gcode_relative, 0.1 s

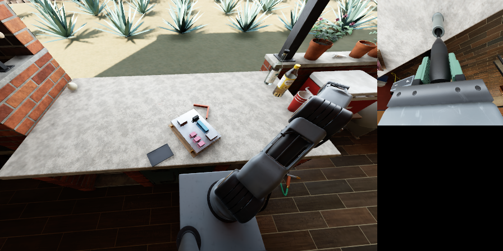R 373 -466 231, -16 6 -98, -37 -93 0, 37. Base. Head -4 54. Camera 13 161 764, 59 -4 -81, -7 -100 0

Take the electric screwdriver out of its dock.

G91 G1 X0.0 Y0.0 Z13.2 A0.0 B0.0 C0.0 S0.0
